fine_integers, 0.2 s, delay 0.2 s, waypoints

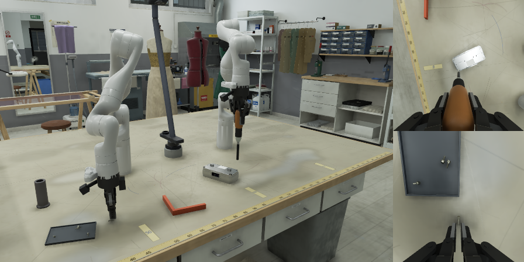R 457 -531 38, 1 3 -100, -94 35 0, 8. L 449 66 288, 0 0 -100, -99 14 0, 36. Camera 1424 -866 599, -78 56 -27, 58 81 0
45747,-53134,3753,-17767,25566,240,800,44915,6596,28765,20650,-23657,-51,3596

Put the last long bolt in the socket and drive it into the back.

45693,-53069,2873,-17882,25488,249,900,44923,6565,28887,20675,-23708,49,1972
